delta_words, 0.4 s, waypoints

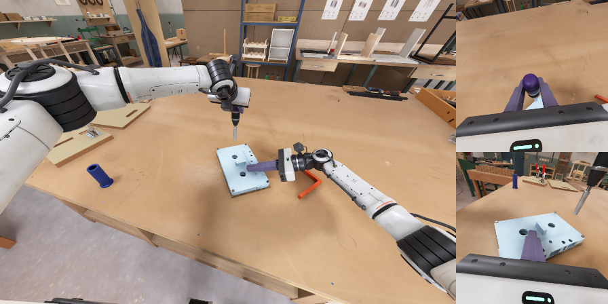R 92 480 416, -89 41 21, 23 0 97, 0. L 35 296 573, 22 68 70, 95 0 -30, 34. Base. Camera 527, 0 68 73, 100 0 0

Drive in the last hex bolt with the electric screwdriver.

R right 1 down 5 near 1 tipright 1 L left 72 down 11 near 21 tipaway 0 close 10 B500500500
